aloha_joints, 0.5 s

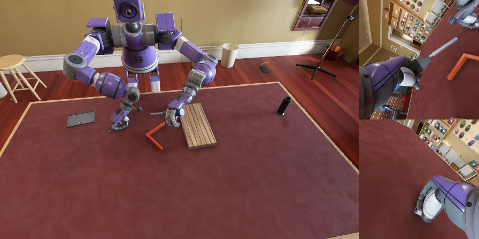R joints 125 19 -118 99 68 -95 153, 512 -116 -6, 0 0 -100, 37 -93 0, 0, tips 18 41 104, 19 55 105, 6 45 63, -10 43 56. L joints 95 47 -50 89 81 -50 -43, 669 171 169, 51 -4 -86, -37 89 -27, 0, tips 19 -67 114, 21 -74 125, 5 -43 121, -13 -61 121. Torso joints 326. Base. Camera 1219 94 789, -67 11 -73, 15 99 2
[1.662, 0.823, -0.878, 1.560, 1.411, -0.869, -0.743, 0.00, 0.019, -0.067, 0.114, 0.021, -0.074, 0.125, 0.005, -0.043, 0.121, -0.013, -0.061, 0.121, 2.174, 0.331, -2.061, 1.724, 1.195, -1.658, 2.664, 0.00, 0.018, 0.041, 0.104, 0.019, 0.055, 0.105, 0.006, 0.045, 0.063, -0.010, 0.043, 0.056, 0.326, 0.000, 0.000, 0.000]

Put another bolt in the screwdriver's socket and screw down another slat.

[1.664, 0.823, -0.878, 1.560, 1.414, -0.873, -0.742, 0.00, 0.021, -0.093, 0.093, 0.022, -0.065, 0.124, 0.005, -0.037, 0.118, -0.013, -0.061, 0.121, 2.194, 0.345, -2.044, 1.746, 1.214, -1.678, 2.656, 0.00, 0.018, 0.044, 0.103, 0.019, 0.051, 0.105, 0.006, 0.045, 0.062, -0.010, 0.043, 0.056, 0.326, 0.000, 0.000, 0.000]
